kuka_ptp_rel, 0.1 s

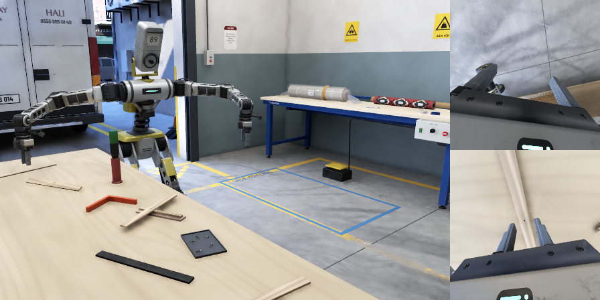R joints 102 132 -110 84 -97 77 31, 48 -677 807, 0 -3 -100, 97 22 0, 38. L joints 84 49 -94 70 90 -81 -98, 533 343 847, 0 -1 -100, 87 -49 1, 110. Torso joints 368. Base. Camera 2068 -1007 1306, -76 60 -24, 62 79 -1

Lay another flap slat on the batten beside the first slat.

R: PTP_REL {A1 1.26, A2 0.35, A3 -1.38, A4 -0.08, A5 -0.88, A6 -0.58, A7 0.00}
